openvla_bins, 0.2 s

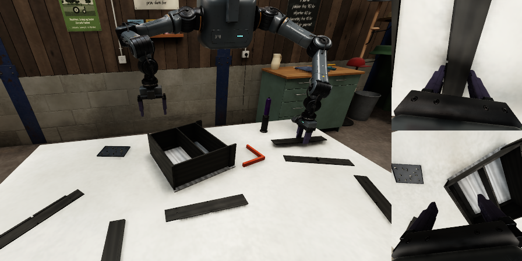R -197 -86 896, 2 89 46, 98 -10 15, 94. L 606 47 1081, 2 89 46, -12 -46 88, 53. Base. Camera 581, -2 -89 -46

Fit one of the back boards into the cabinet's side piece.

128 128 128 128 128 128 255 128 106 117 128 128 128 113 128 128 128
